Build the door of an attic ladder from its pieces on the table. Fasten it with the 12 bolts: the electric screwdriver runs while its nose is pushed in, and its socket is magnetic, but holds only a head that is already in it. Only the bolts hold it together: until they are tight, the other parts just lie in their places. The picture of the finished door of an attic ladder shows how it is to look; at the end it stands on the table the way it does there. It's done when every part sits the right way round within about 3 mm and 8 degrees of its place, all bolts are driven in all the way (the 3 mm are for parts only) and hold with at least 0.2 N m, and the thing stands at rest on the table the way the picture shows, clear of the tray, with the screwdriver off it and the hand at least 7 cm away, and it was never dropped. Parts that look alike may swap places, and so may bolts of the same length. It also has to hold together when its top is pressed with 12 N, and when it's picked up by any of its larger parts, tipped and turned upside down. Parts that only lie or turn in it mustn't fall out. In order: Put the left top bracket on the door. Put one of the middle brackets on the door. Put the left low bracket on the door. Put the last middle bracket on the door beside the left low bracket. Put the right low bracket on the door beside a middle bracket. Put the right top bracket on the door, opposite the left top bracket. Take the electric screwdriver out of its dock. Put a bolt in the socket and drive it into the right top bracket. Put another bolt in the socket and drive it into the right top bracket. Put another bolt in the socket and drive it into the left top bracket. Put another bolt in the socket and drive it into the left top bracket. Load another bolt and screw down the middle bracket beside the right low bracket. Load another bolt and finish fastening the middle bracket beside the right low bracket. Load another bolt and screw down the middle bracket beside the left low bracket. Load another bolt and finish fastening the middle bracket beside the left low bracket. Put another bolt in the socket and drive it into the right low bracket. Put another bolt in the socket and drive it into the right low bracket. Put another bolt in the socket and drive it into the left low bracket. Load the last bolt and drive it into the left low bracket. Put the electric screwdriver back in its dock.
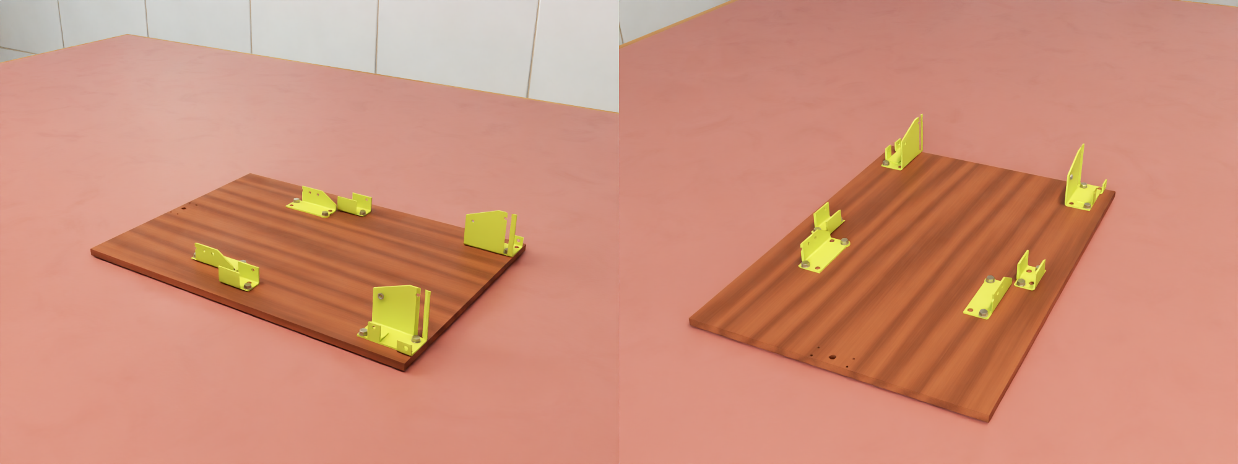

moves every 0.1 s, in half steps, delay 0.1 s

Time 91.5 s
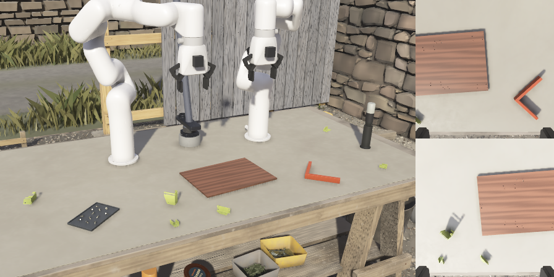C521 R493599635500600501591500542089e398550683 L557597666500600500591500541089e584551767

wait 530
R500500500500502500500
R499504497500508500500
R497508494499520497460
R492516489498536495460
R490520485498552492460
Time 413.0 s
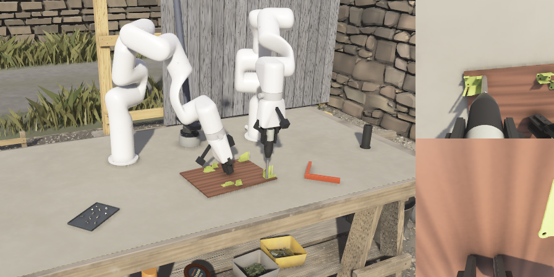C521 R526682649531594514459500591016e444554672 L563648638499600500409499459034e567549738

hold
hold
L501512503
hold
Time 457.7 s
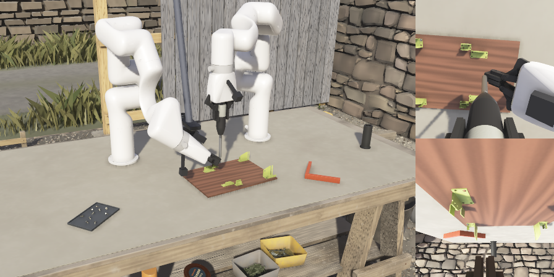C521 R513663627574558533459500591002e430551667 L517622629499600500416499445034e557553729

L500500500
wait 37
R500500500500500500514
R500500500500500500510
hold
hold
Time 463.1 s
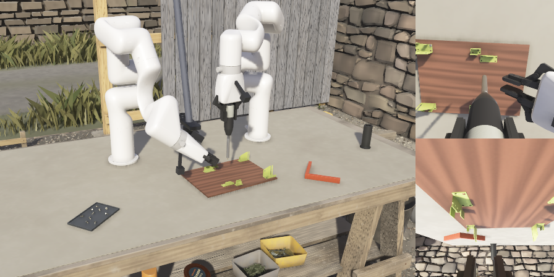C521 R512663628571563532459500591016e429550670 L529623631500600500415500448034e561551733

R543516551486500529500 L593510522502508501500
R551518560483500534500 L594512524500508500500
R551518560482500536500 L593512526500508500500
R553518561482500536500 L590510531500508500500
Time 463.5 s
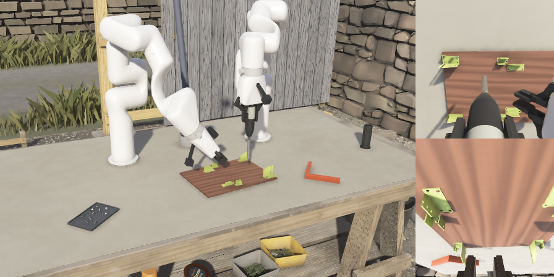C521 R521667640554580526458499591016e432550675 L549626636499600500412499453034e566549741

R554518559482500536500 L586510534500506500500
R551522556484500530500 L582514534501506498500
R539528542486502525500 L567518528501506498500
R523538529491500516500 L546524521
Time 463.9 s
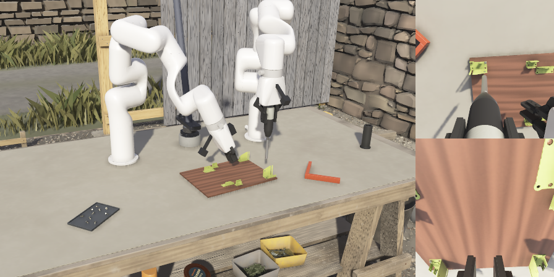C521 R531672651535592516459499591016e439552674 L565629643500600500409500458034e569548748

R515538515495500509500 L530526512500502500500
R503538506 L513522505
R503526504 L505518503
R500512500 L500508500
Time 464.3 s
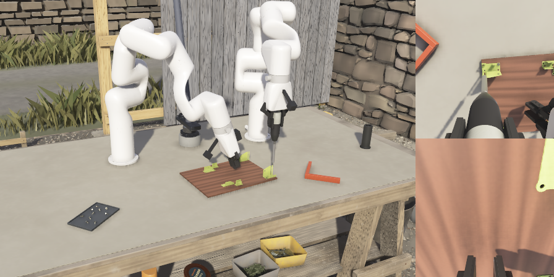C521 R533679653531594515459499591016e444554671 L569634644500600500409500458034e569548749

hold
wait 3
R500500500
hold
hold
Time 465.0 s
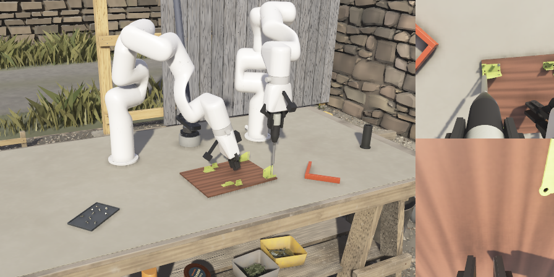C521 R533679653531594514459500591016e445554670 L569635645500600500409500458034e569548748

hold
hold
hold
hold
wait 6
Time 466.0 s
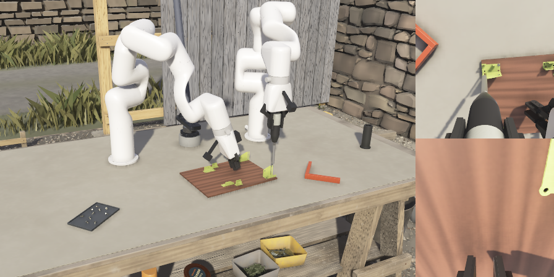C521 R533679653531594514459500591016e445554670 L569635645500600500409500458034e569548748

hold
hold
hold
hold
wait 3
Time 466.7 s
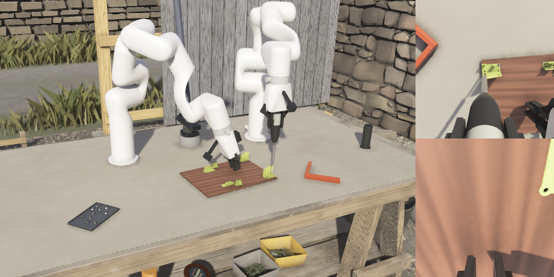C521 R533679653531594514459500591016e445554670 L569635645500600500409500458034e569548748

hold
hold
hold
hold
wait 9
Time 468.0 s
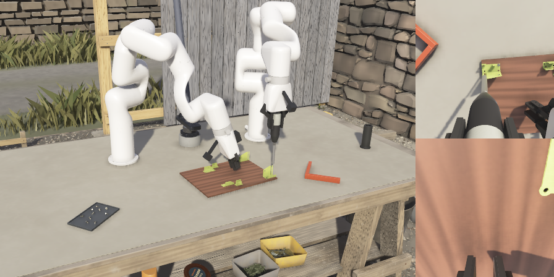C521 R533679653531594514459500591016e445554670 L569635645500600500409500458034e569548748

hold
hold
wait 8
R500502500 L500500500
R500508500 L500508500
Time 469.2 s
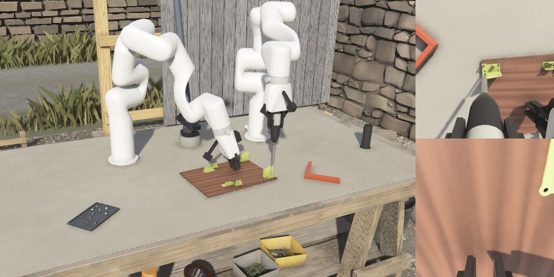C521 R533679653531594514459500591016e445554670 L569635644500600500409500458034e569548748

R499512502 L500520500
R500512500 L500532500
R502510501 L500536500
R500508500 L499530502
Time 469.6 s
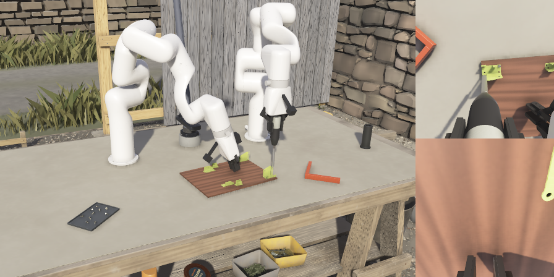C521 R533682653531594514459500591016e446555669 L569640644500600501409500458034e569548746

L499520502
R498504499 L499512502
L500510504
R499504502 L499504502
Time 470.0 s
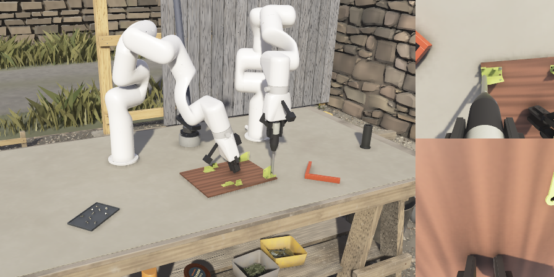C521 R533682653531594514459500591016e447556669 L569644645500600501409500458034e569548746

L500502500
hold
L500502500
L500500500
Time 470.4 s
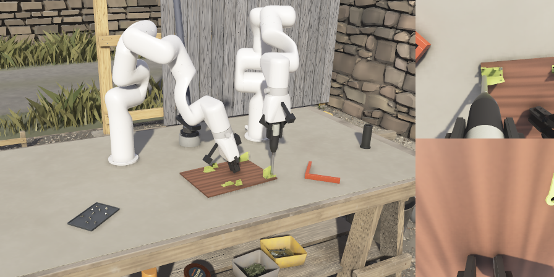C521 R533682653531594514459500591016e447556669 L569645645500600500409500458034e569548746

hold
L500500500
L500500500
L500502500
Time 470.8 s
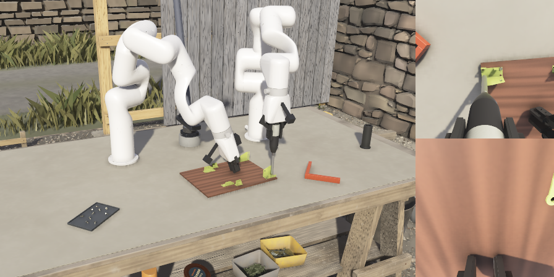C521 R533682653531594514459500591016e447556669 L569646645500600500409500458034e569548745

hold
L500500500
hold
hold
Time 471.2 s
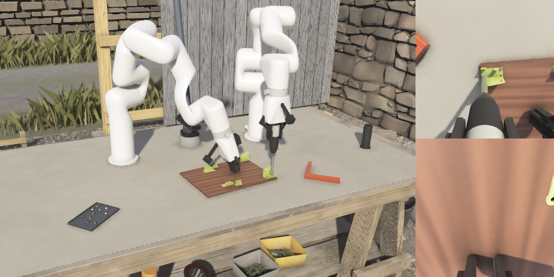C521 R533682653531594514459500591016e447556669 L569646645500600500409500458034e569548745

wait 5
R497506501 L500502500
L500506500
R497508501 L500508500
R496510503 L501510503
L501512503
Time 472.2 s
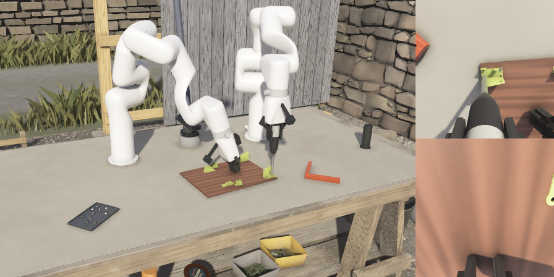C521 R533682653531594514459500591016e447556669 L569646645500600501409500458034e569548745

R496512503 L501514503
hold
L501512503
hold
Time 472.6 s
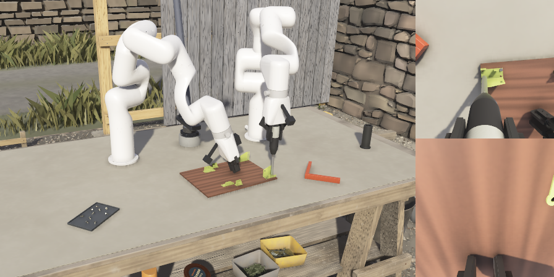C521 R533682653531594514459500591016e447556669 L569647645499600501409500458034e568548744

hold
hold
hold
hold
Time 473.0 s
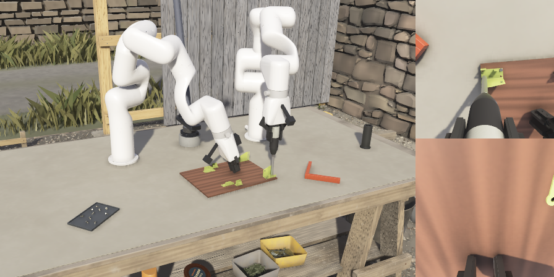C521 R533682653531594514459500591016e447556669 L569647645499600501409500458034e568548744

hold
L500512504
hold
L500512504
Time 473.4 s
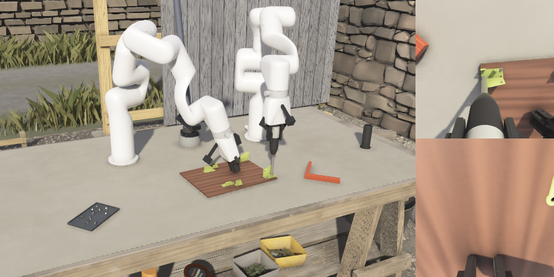C521 R533682653531594514459500591016e447556669 L569647645499600500409500458034e569548745

L500512504
hold
hold
L500512504
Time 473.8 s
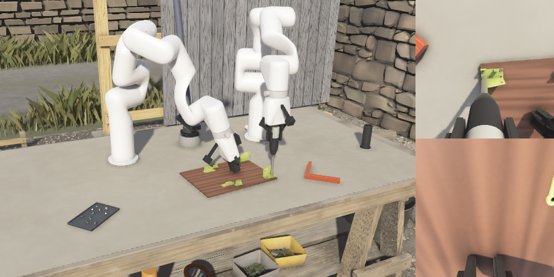C521 R533682653531594514459500591016e447556669 L569648645500600500409500458034e568548745

hold
hold
L500512504
hold
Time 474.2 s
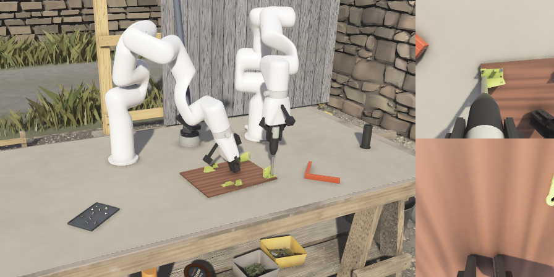C521 R533682653531594514459500591016e447556669 L569648645500600500409500458034e569548745

L500512504
hold
hold
L500512504
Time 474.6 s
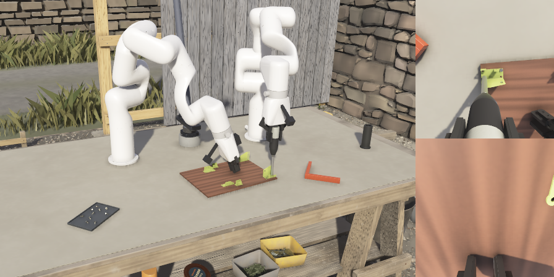C521 R533682653531594514459500591016e447556669 L569648645500600500409500458034e568548745

hold
hold
L500514504
hold
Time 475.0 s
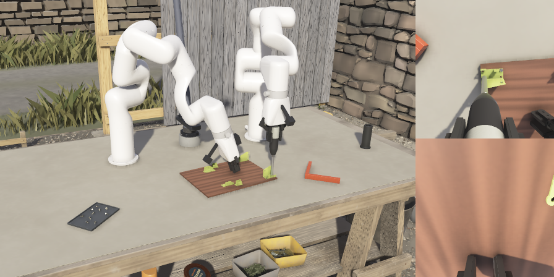C521 R533682653531594514459500591016e447556669 L569648645500600500409500458034e568548745

hold
hold
hold
hold
